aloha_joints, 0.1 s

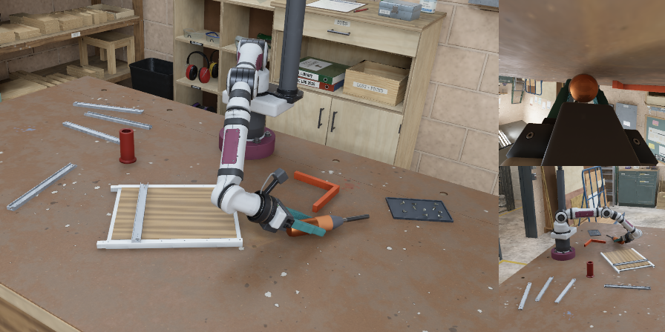R joints -27 82 51 18 107 7, 297 368 22, -71 53 -46, -60 -80 0, 37. Camera 1260 738 690, -77 -44 -46, -52 85 6
[-0.471, 1.429, 0.887, 0.321, 1.873, 0.126, 0.46]

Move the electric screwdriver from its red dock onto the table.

[-0.470, 1.440, 0.878, 0.323, 1.874, 0.125, 0.00]
